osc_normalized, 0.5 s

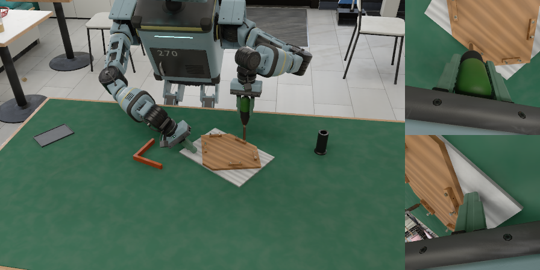R 555 152 781, -9 64 -76, 11 -76 -65, 0. L 485 345 933, 10 -1 -100, -9 -100 0, 36. Base. Camera 1769 449 1752, -79 -17 -59, -18 98 -4

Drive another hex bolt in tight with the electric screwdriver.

[0.000, 0.000, 0.000, 0.000, 0.000, 0.000, 1.00, -0.004, -0.001, 0.000, 0.000, 0.000, 0.000, 0.59, 0.000, 0.000, 0.000]
